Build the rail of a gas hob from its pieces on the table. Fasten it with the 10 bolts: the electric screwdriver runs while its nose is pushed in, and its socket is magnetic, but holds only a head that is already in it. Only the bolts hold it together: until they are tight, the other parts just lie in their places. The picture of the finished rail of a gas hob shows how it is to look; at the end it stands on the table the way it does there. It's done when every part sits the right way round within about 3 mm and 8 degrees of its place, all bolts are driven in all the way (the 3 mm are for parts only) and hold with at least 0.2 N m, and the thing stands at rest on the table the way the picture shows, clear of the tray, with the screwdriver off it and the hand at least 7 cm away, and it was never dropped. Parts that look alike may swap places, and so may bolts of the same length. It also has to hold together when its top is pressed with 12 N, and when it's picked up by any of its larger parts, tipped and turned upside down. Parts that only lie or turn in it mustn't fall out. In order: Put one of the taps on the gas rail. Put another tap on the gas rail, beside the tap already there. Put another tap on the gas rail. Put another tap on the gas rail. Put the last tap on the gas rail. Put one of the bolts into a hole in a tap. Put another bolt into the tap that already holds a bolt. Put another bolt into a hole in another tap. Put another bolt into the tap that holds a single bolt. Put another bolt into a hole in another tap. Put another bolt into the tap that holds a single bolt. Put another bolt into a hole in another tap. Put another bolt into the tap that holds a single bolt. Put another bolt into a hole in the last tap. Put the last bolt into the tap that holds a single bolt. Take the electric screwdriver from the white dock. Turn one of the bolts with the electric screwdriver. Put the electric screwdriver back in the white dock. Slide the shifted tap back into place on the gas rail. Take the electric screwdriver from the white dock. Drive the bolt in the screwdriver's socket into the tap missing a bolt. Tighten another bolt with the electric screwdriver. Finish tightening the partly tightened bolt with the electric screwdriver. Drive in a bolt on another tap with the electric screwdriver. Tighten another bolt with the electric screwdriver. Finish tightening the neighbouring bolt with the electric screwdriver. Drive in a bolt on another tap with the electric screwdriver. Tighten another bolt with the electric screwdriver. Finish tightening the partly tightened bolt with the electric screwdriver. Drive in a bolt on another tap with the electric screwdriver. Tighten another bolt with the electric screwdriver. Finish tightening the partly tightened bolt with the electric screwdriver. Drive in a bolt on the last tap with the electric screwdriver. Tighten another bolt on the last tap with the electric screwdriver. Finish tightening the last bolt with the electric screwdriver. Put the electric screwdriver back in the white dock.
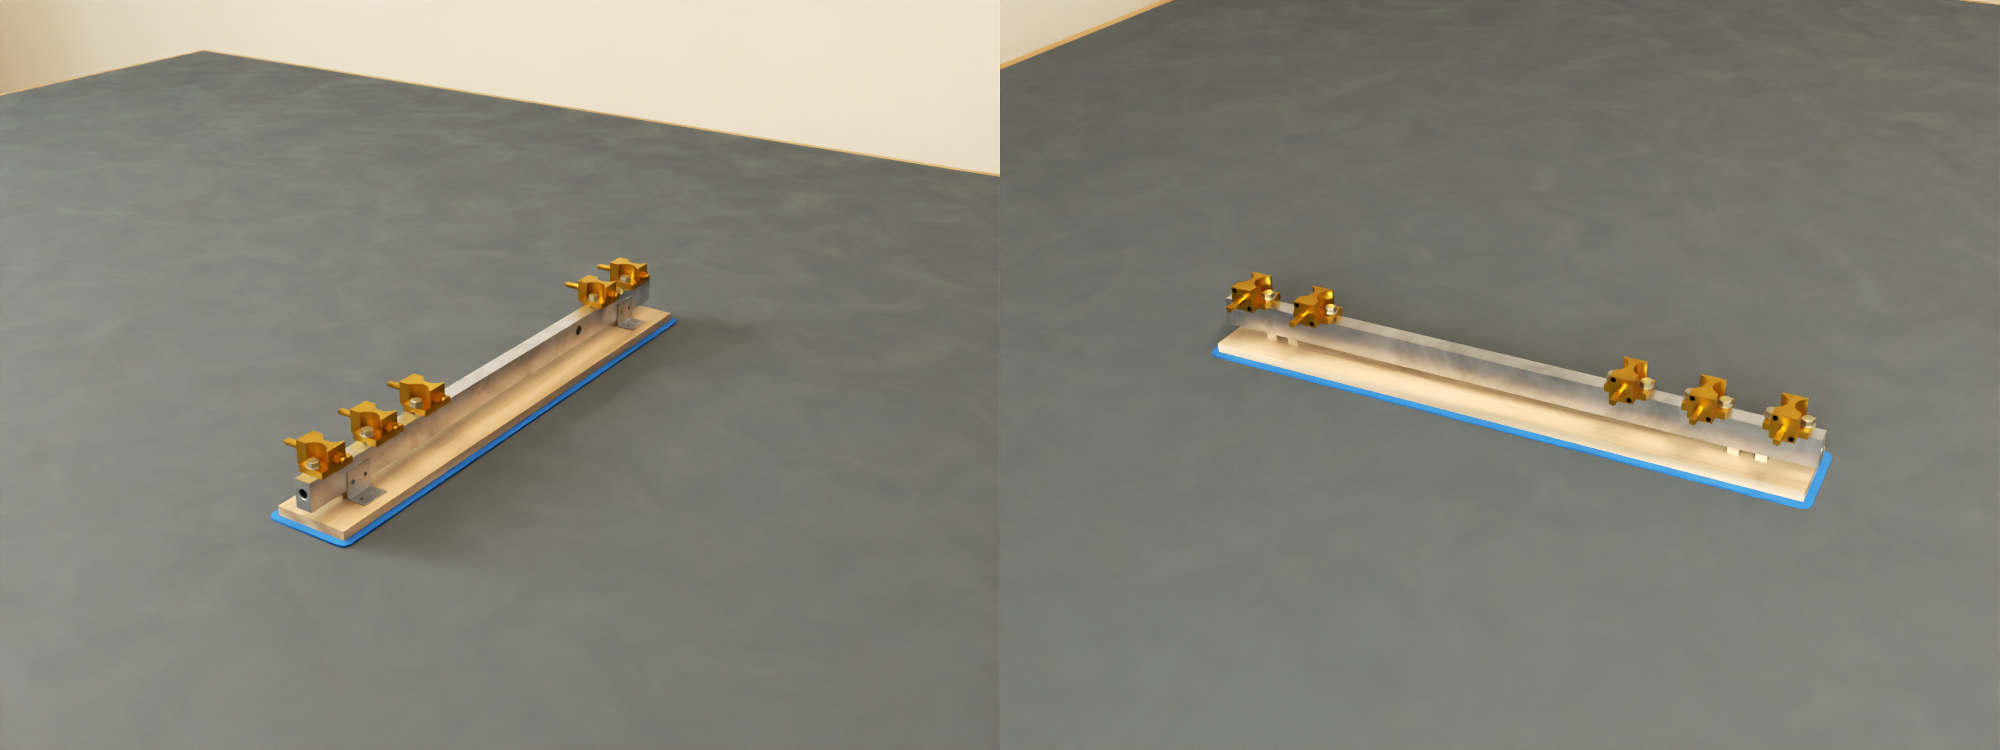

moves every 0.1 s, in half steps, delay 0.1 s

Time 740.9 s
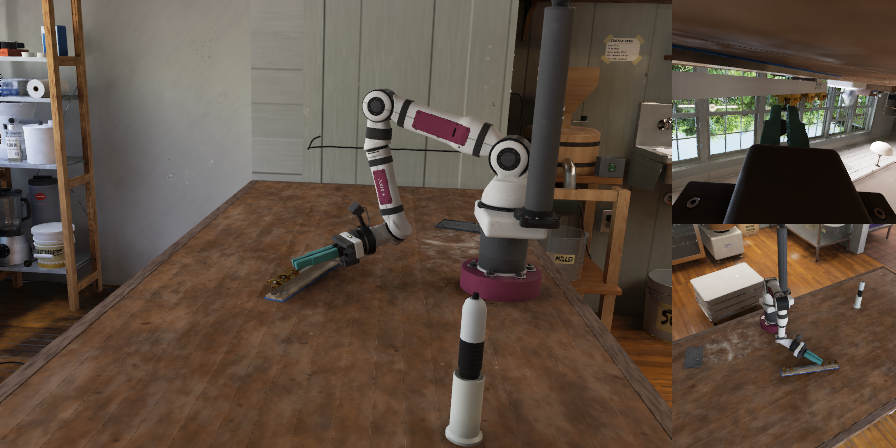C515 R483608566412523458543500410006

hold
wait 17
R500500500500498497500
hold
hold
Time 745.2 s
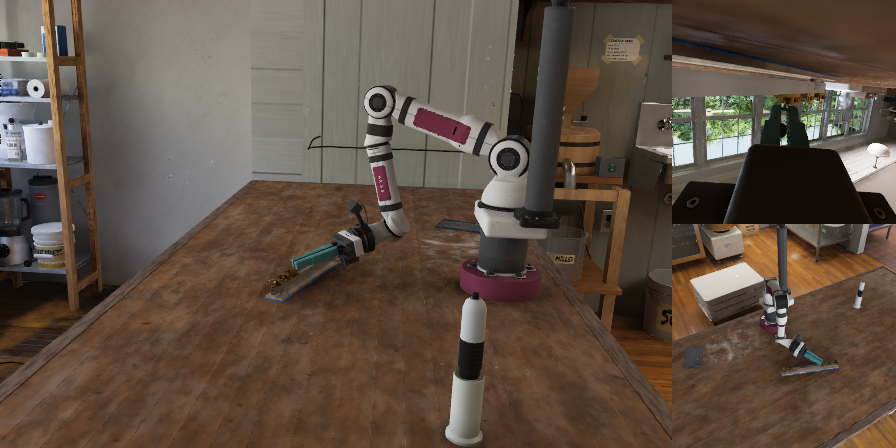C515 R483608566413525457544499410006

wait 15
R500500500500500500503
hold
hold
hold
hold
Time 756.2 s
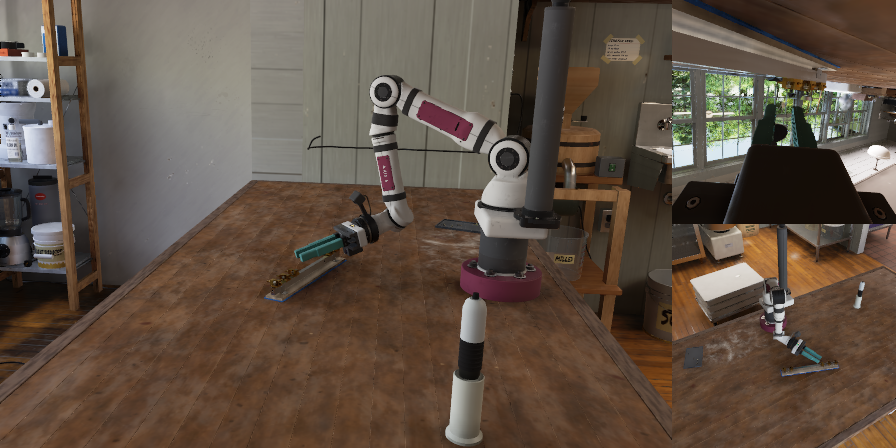C515 R486603569414528457544499410016

R565486583514500472500
R569492587517500466500
R570498591518500462500
R570502594519502460500
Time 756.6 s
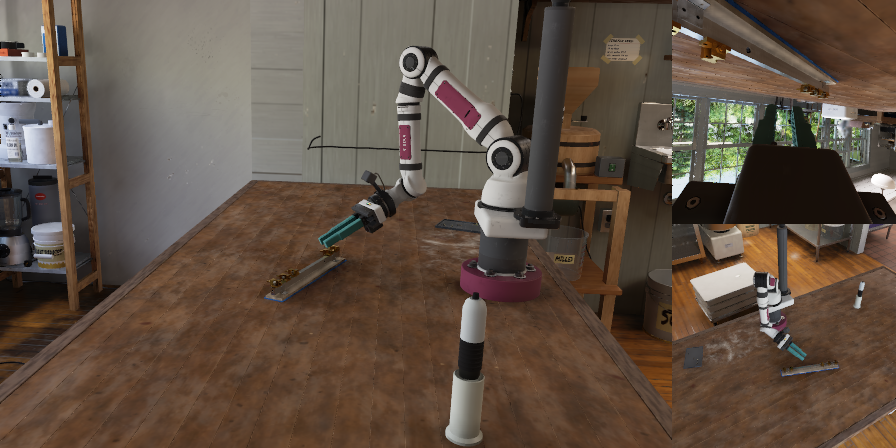C515 R501600589424552462544499410016

R572506595521508459500
R575508592521514456500
R577512592519518455500
R580514595518522456500
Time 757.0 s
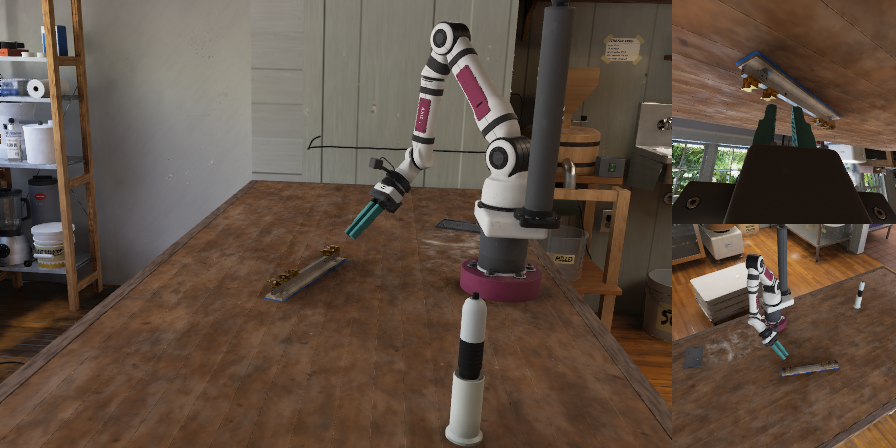C515 R515601605438574473538498407016

R577512598516526457500
R575510595514526457500
R567508588511526460500
R562510583508526466500
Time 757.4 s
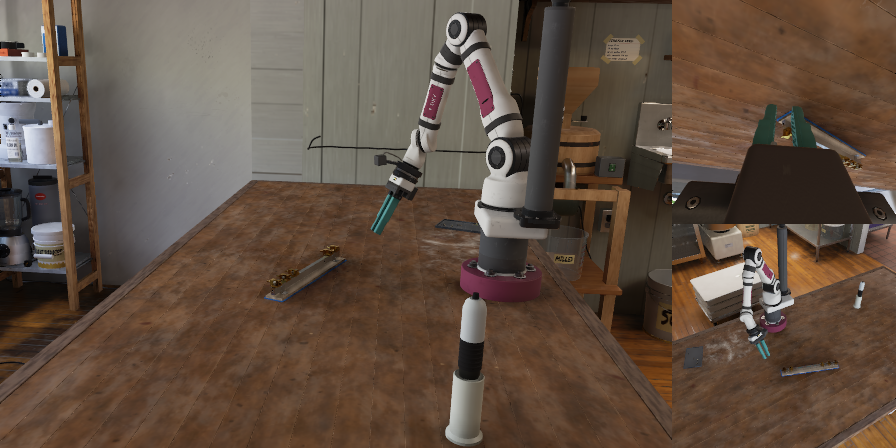C515 R531603624459591489521498402016

R560510584508526469500
R562510586505528469500
R565510588504530470500
R570514591503532472500
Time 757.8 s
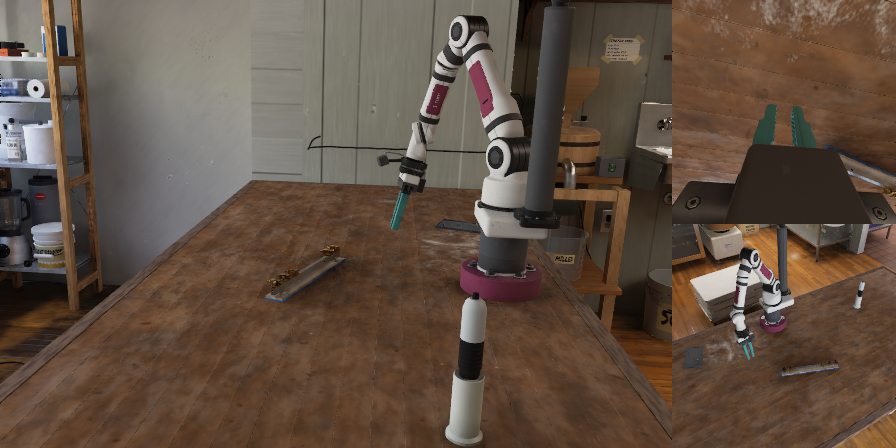C515 R544605641478598497502498400016

R570512594503530475500
R572508595500530477500
R573508591498530482500
R576512585500528486500
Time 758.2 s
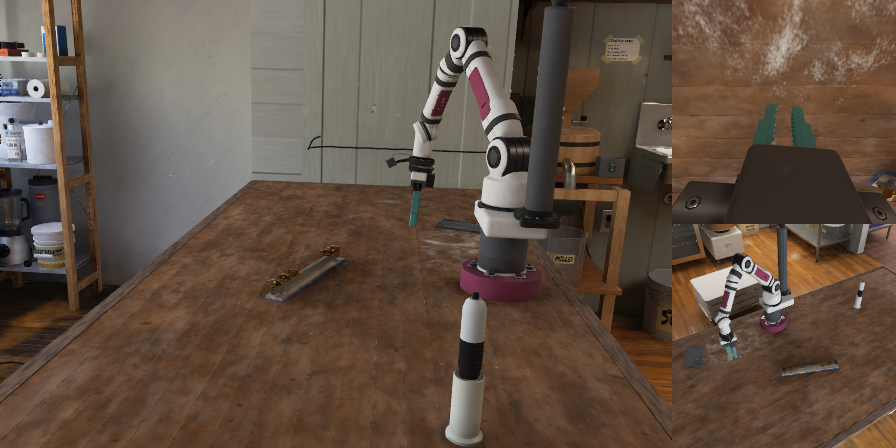C515 R559607660494600499480498402016

R579514583501526490500
R580512584503526494500
R582512583501524496500
R584514580503524497500
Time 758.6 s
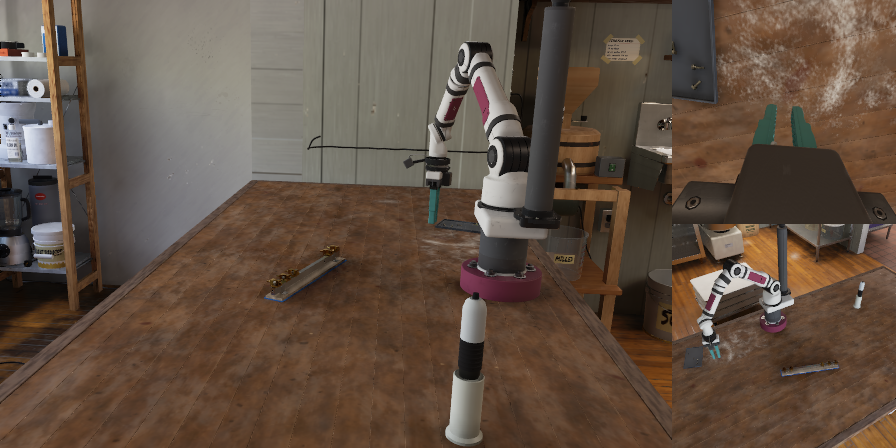C515 R575609677499600498462498408016

R583514575503520497500
R577514570503518497500
R566514559503514497500
R556516549503510500500
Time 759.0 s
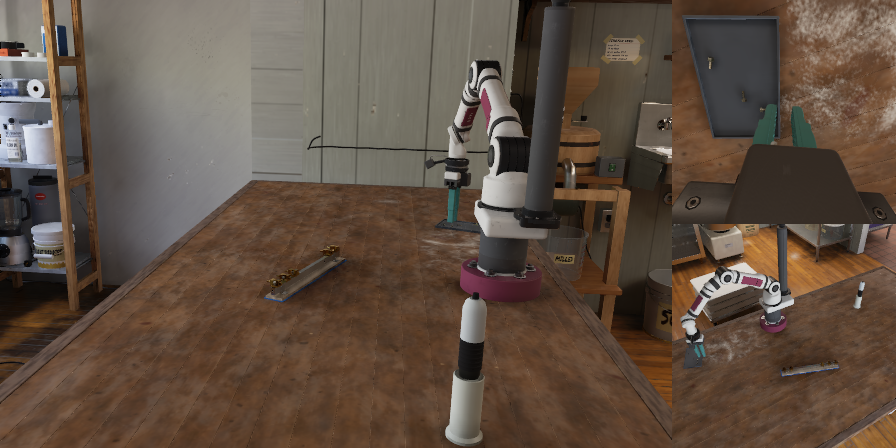C515 R591612691499600498449498414016

R541516538503506500500
R529516528
R514510517
R506504508501500499500
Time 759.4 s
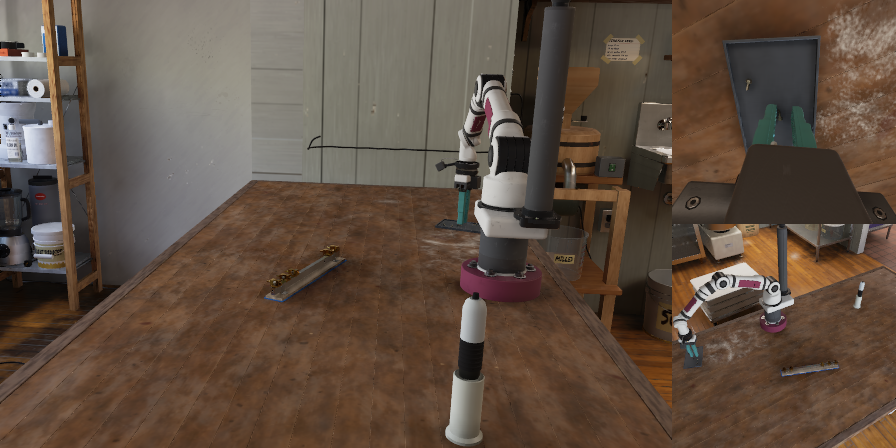C515 R599615698499600499446499416016

hold
hold
hold
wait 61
R500498500500496500500
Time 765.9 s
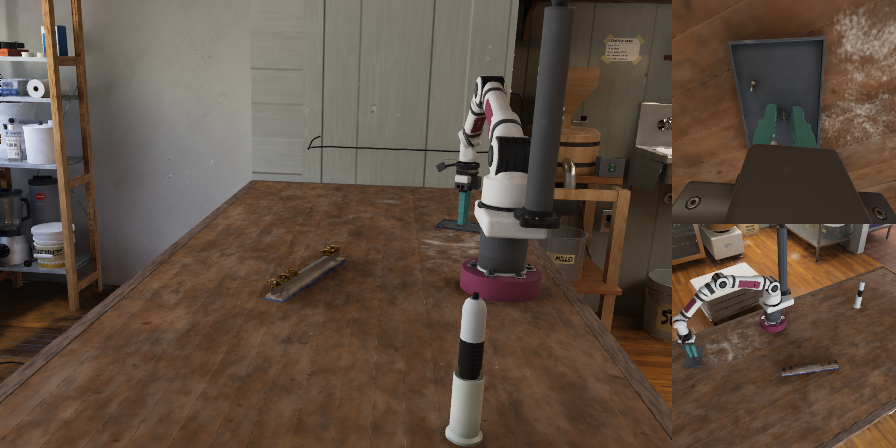C515 R599616699500600499446499416016

R500488500500484500500
R500480503500468500500
R501484504500450500500
R500496503500442500500
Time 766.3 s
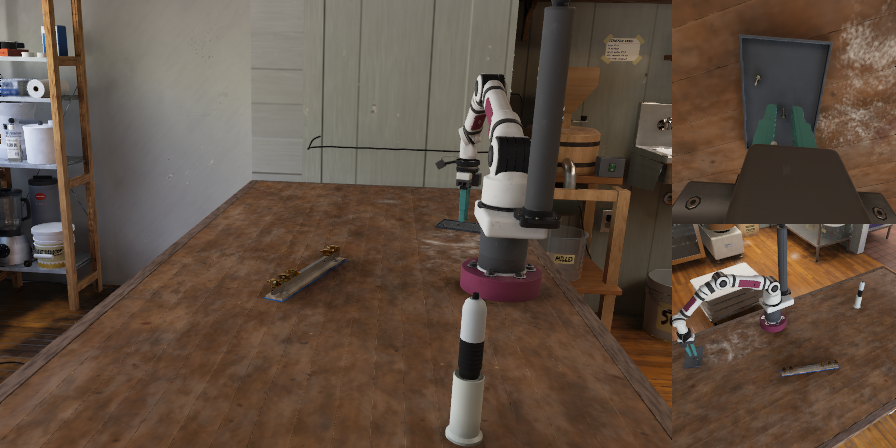C515 R599613699500600500460499408016

R501510501500450500500
R501516501500466500500
R501512501500482500500
hold
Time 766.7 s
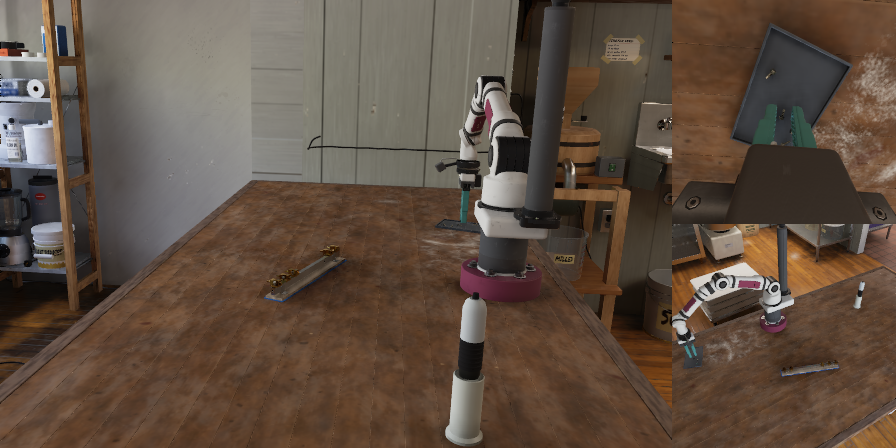C515 R600615700499600500491499400016

hold
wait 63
R500502500500500500493
R500506500
R500510500
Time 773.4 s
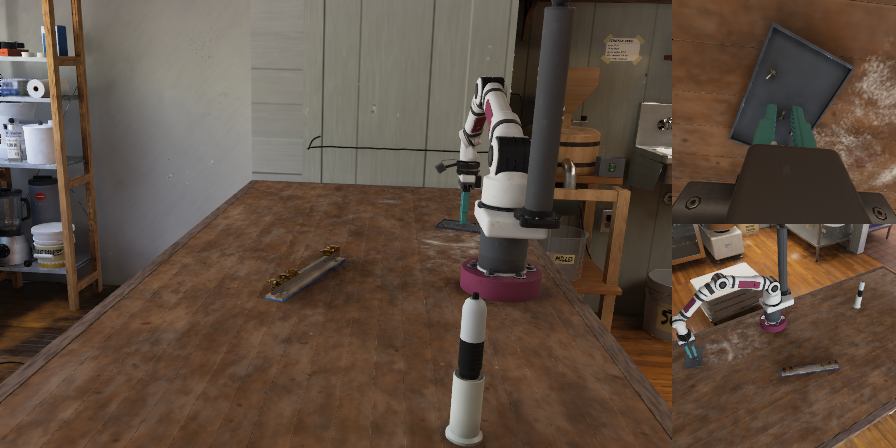C515 R600615700499600500492499400010

R499510501
R499508501
R500506500
R500506500
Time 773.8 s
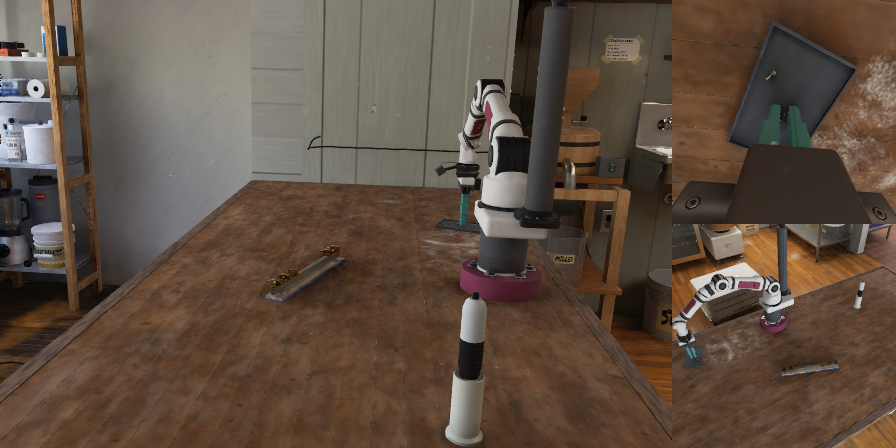C515 R600617700499600499492499400008

hold
hold
R500498500500500500491
hold
R500500500
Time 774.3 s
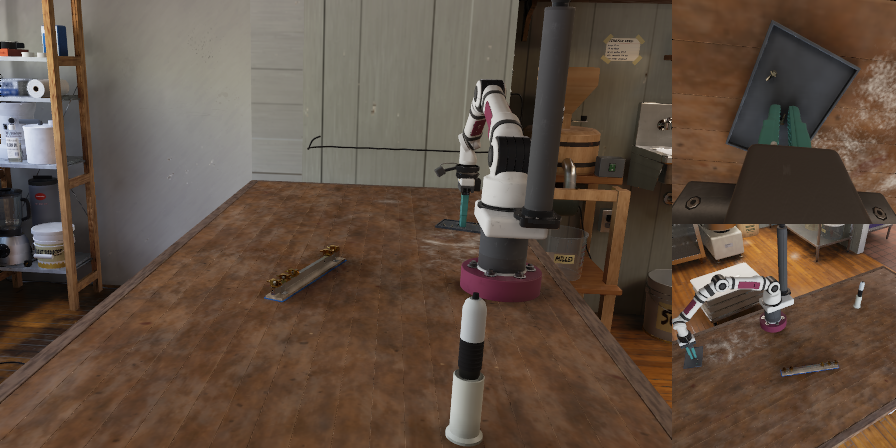C515 R600618700499600499492499400008

hold
hold
hold
hold
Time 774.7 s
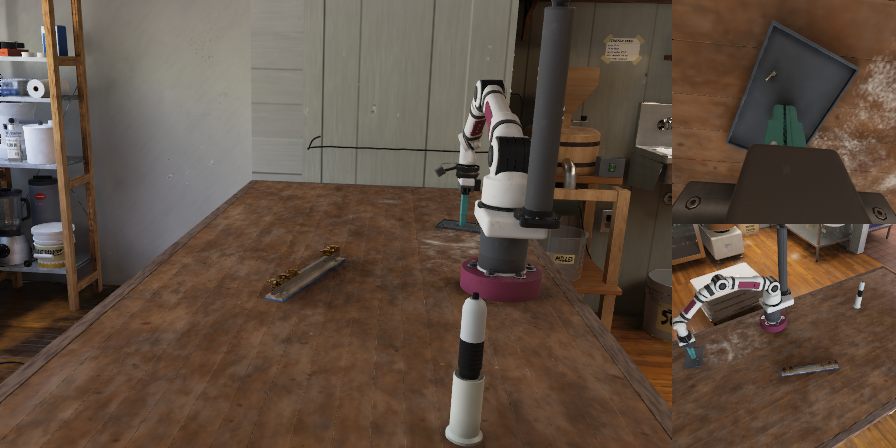C515 R600618700499600499492499400001

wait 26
R500500500500500500514
R500500500500500500510
hold
hold
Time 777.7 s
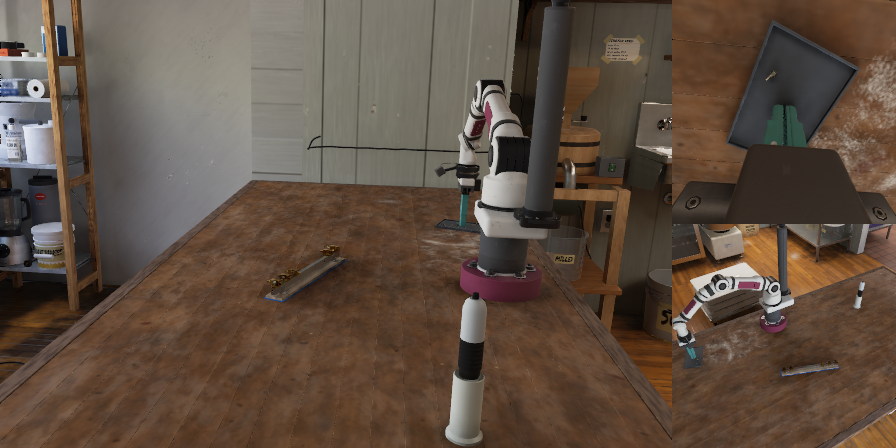C515 R600618700499600499492499400005

R497500500
R493498501500500497500
R489498500
R486498500500500497500
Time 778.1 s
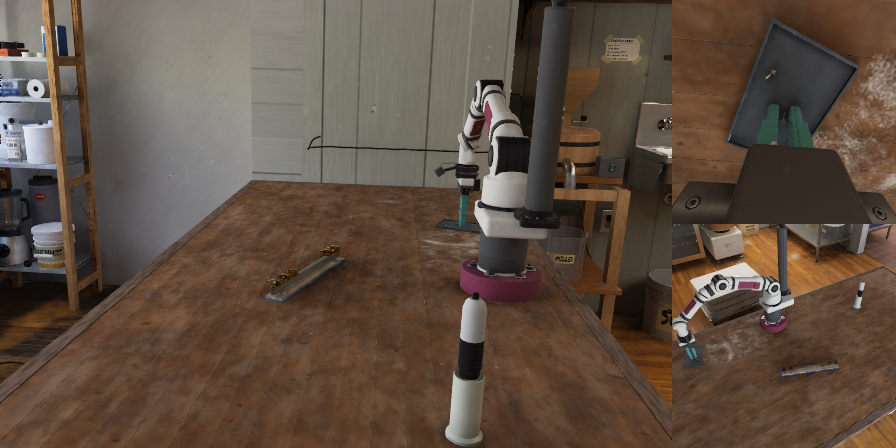C515 R599617700500600499492499400012

R483500500499500496500
R486500500499500496500
R489500500500500497500
R494502500
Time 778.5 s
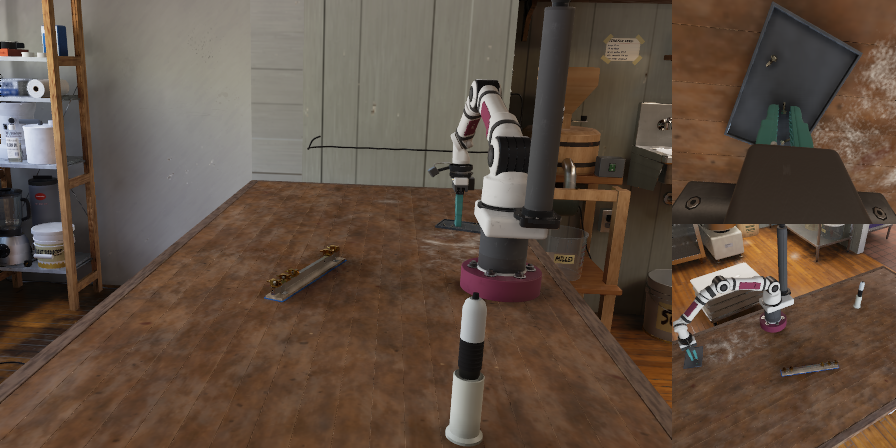C515 R596617700503600499492499400012

R500504500
R500504500
hold
hold
hold
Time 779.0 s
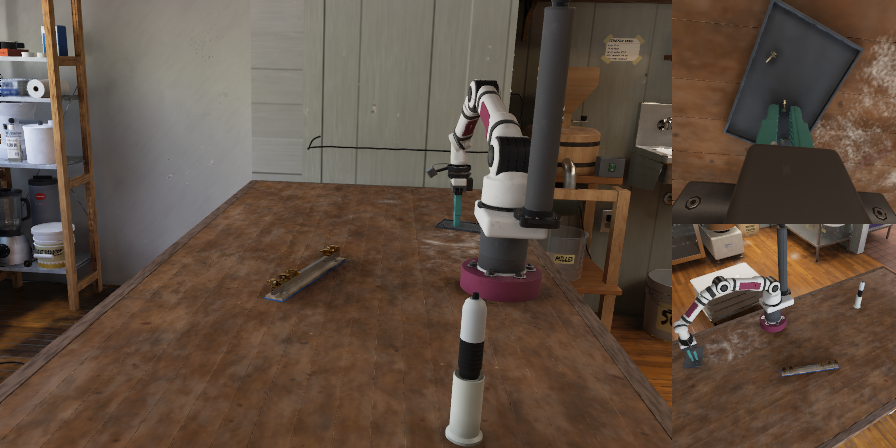C515 R595618700503600499492499400012

hold
hold
hold
hold
hold
R500502500500500500494
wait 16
R500498500
R500496500
R500492500
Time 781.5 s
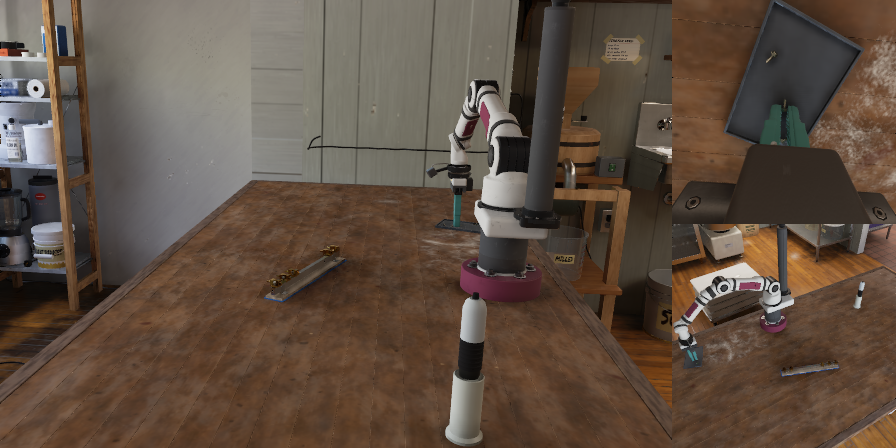C515 R595618700503600499492499400006

R500490500
R493480490500498503500
R481468479501496504500
R461464459500488511500
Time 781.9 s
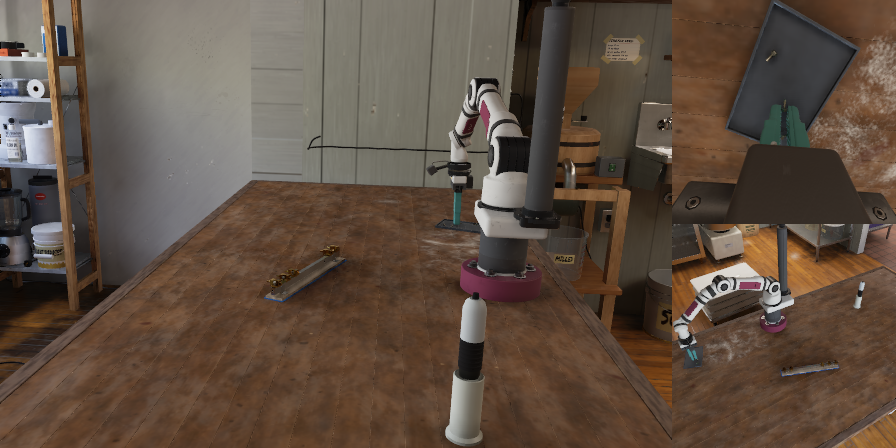C515 R595615699503600499492500400006

R441466440499478521500
R428472422496470530500
R424480415495466534500
R421484412492464537500
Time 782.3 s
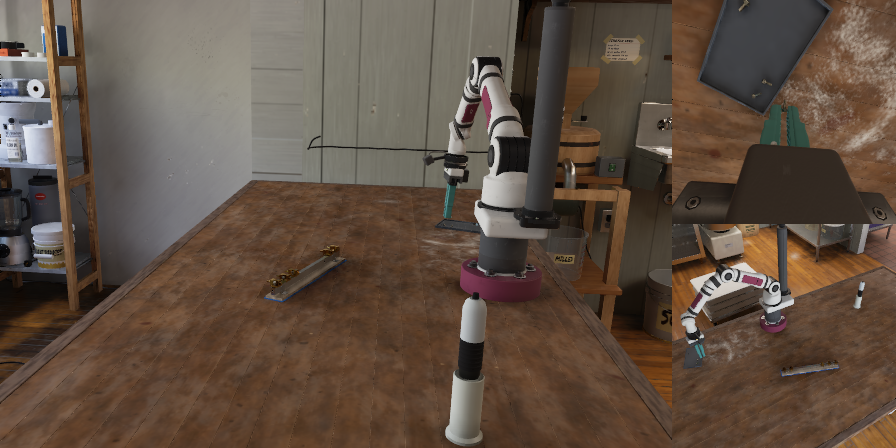C515 R584608688490599499506500400006

R420488408491462538500
R420490405488462538500
R421492406483462537500
R420492408481460537500
